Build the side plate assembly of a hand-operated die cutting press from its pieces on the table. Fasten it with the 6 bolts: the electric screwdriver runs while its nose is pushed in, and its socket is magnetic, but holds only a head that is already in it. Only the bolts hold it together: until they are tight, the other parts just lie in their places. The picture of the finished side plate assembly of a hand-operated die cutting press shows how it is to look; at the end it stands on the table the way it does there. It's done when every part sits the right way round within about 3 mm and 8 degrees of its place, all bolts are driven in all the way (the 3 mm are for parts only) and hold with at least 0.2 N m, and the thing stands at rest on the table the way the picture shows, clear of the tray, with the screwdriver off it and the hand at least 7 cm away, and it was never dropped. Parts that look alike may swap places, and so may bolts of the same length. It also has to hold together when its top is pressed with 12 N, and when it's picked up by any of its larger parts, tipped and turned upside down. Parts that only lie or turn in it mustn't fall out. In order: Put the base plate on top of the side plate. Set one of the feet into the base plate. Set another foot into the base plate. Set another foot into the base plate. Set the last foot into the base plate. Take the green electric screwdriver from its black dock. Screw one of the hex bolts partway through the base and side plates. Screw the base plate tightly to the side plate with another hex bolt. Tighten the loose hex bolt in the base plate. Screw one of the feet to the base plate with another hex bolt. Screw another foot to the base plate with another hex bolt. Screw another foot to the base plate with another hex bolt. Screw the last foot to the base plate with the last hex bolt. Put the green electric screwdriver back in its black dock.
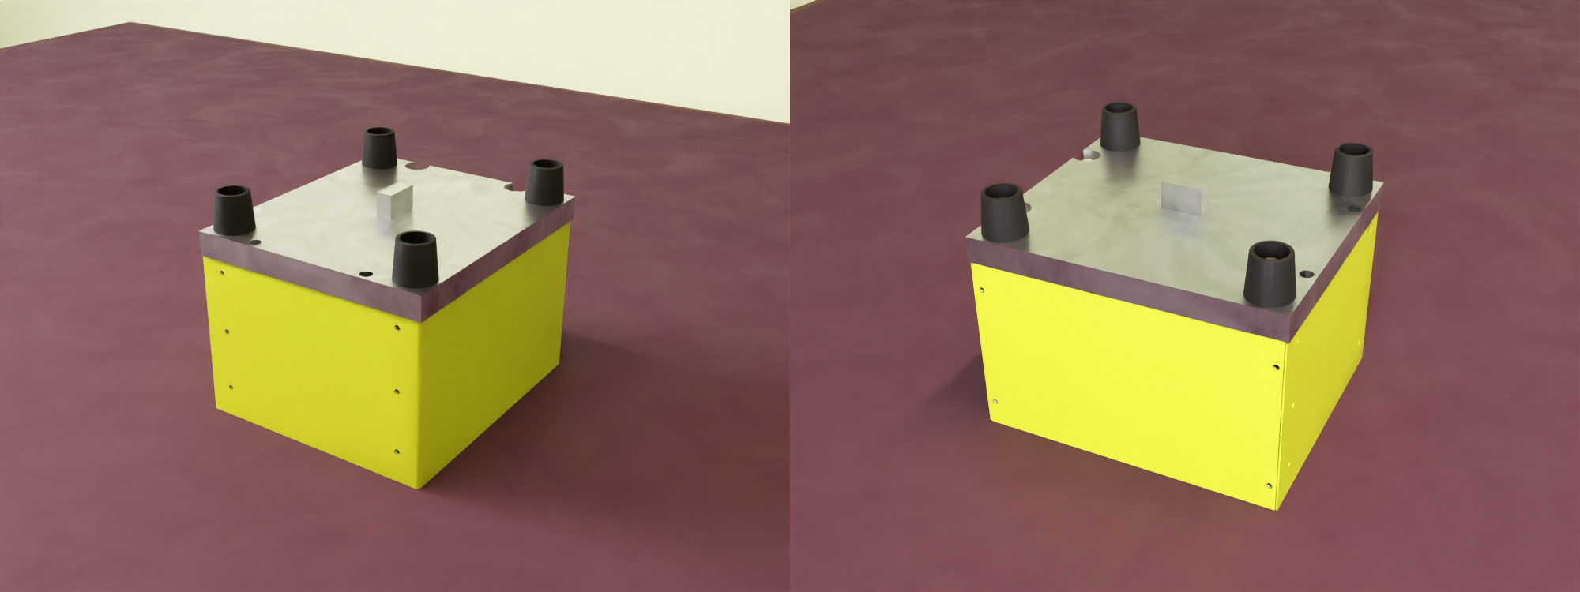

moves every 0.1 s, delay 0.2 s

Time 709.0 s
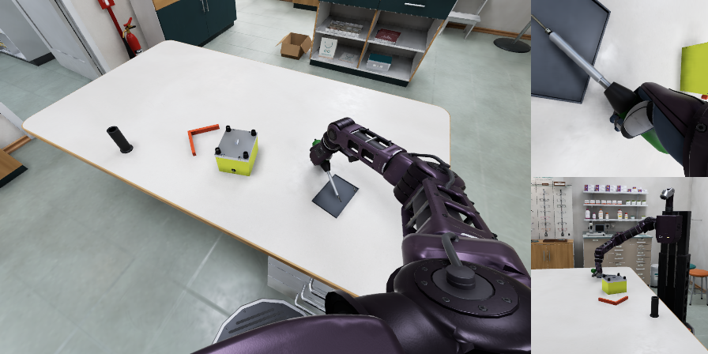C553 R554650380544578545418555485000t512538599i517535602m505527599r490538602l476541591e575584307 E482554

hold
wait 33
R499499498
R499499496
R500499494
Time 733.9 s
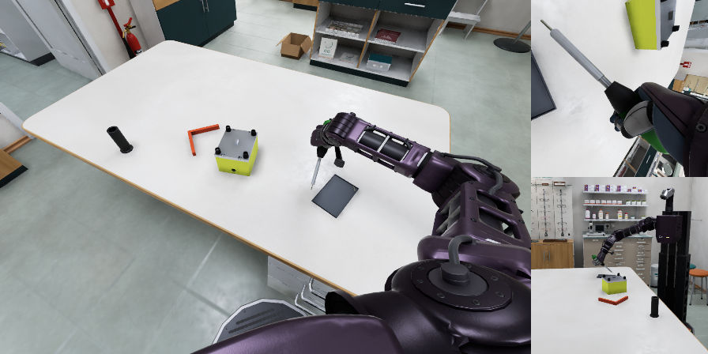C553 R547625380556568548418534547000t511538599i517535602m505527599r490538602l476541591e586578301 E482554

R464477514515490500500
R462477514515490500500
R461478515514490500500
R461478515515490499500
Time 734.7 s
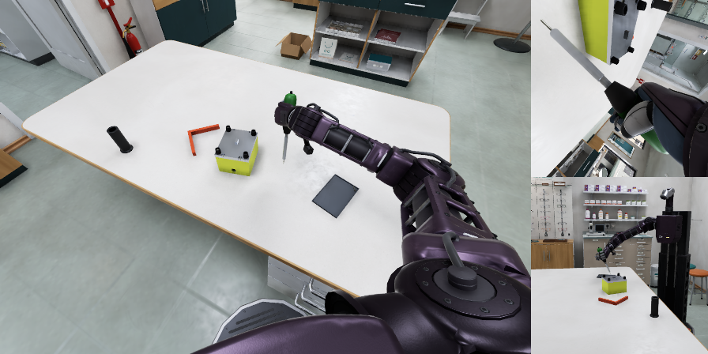C553 R517606394538539584407519533000t511538599i517535602m505527599r490538602l476541591e571584309 E482554

R463478515515491500500
R465479514514492500500
R469480512513493500500
R475484509510495499500
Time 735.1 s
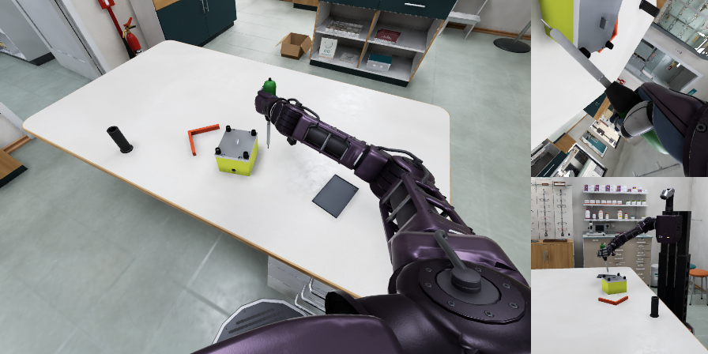C553 R502597401527520594404513525000t511538599i517535602m505527599r490538602l476541591e561586313 E482554

R481487506508496499500
R486491504506497500500
R491494502
R495496500501499500500
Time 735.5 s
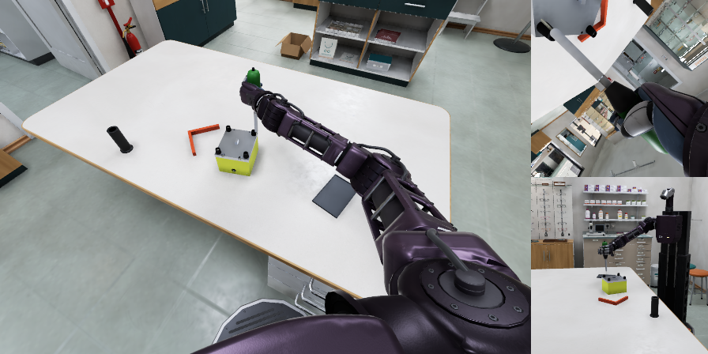C553 R492591405521507598403511520000t511538599i517535602m505527599r490538602l476541591e555587315 E482554

hold
hold
hold
hold
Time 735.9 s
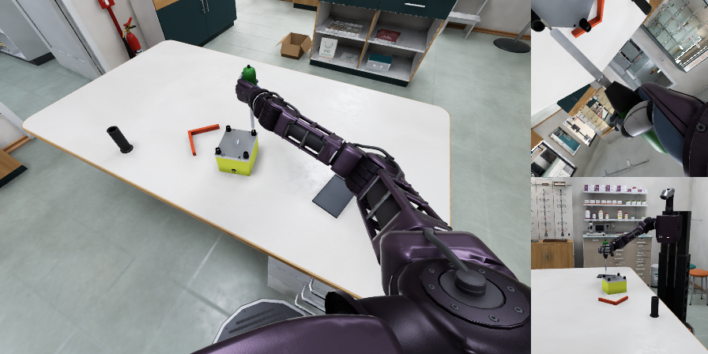C553 R490590406519505598402511519000t511538599i517535602m505527599r490538602l476541591e554587315 E482554

hold
hold
hold
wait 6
R499499500
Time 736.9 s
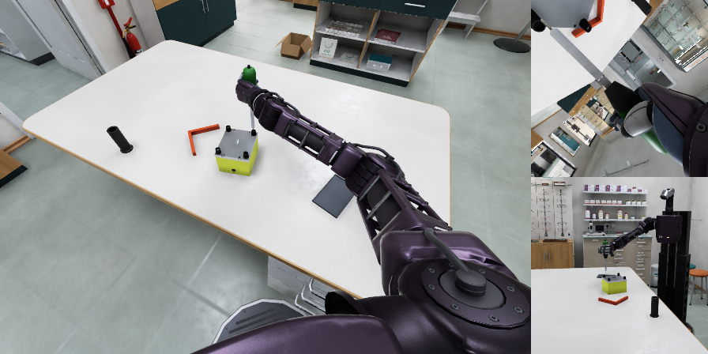C553 R490590406519505598402511519000t511538599i517535602m505527599r490538602l476541590e554587315 E482554

R499499503
R499499505
R499500505i497475481
R499503504
R499504502i497475480
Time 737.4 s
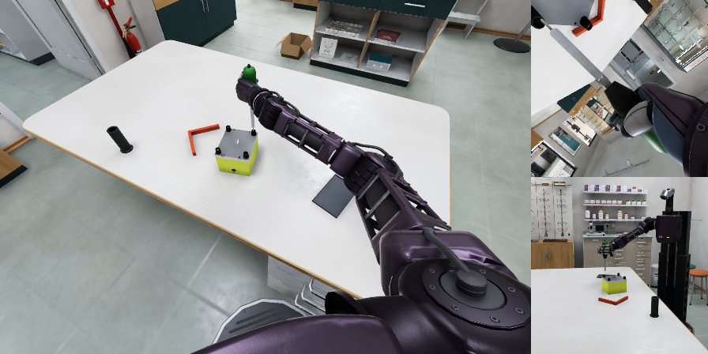C553 R490590408520505598402511519000t511538599i517535602m505527599r490538602l476541590e552587316 E482554

R500504500
R500503498
R500502498
R499501499
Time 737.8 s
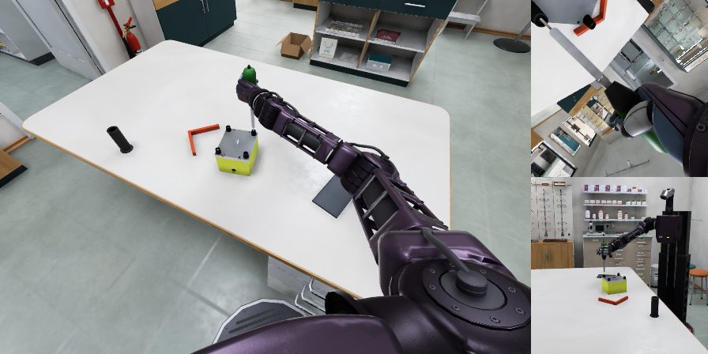C553 R490592409519505598402511519000t511538599i517535602m505527599r490538602l476541590e552588315 E482554

R499500499500500500500
hold
R499498498
hold
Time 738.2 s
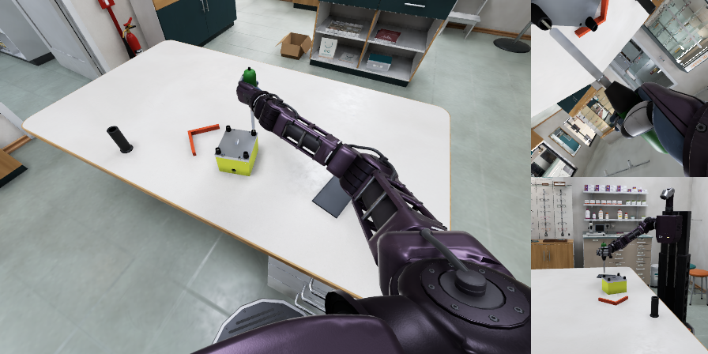C553 R490593409519505598402511519000t511538599i517535602m505527599r490538602l476541590e551588315 E482554

hold
hold
hold
hold
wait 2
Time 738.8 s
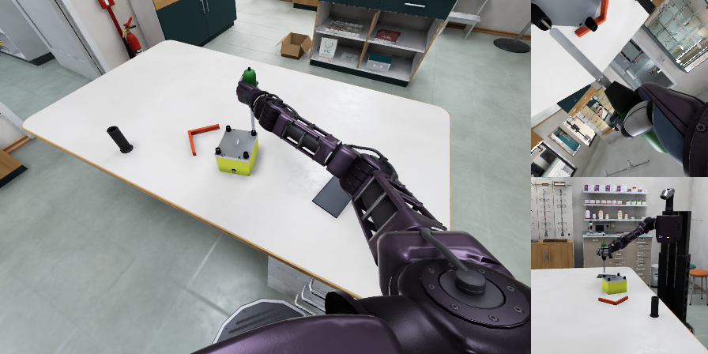C553 R490593409519504598402511519000t511538599i517535602m505527599r490538602l476541590e551588315 E482554

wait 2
R499499499
hold
R499500499
R499500499
hold
R499500498
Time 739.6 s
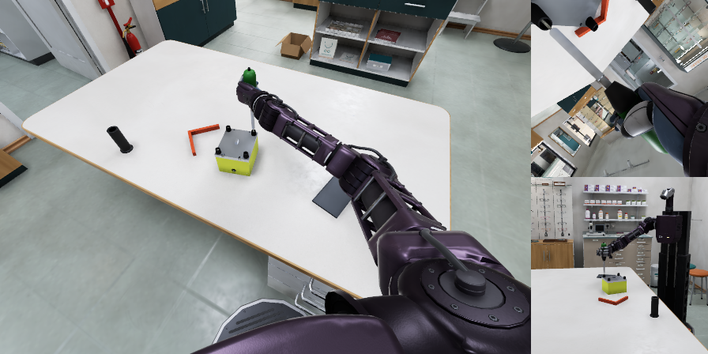C553 R490593409519504598402511519000t511538599i517535602m505527599r490538602l476541590e551588315 E482554

R499500498
R499500499
R499500499
R499500499
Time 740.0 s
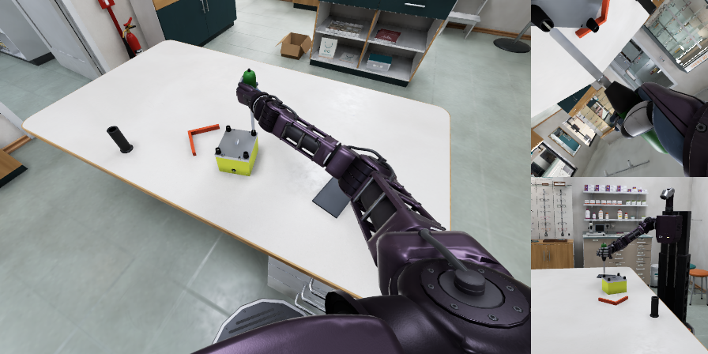C553 R490594410519504598402511519000t511538599i517535602m505527599r490538602l476541590e551589315 E482554

R499501498
hold
R500501499
R500500499
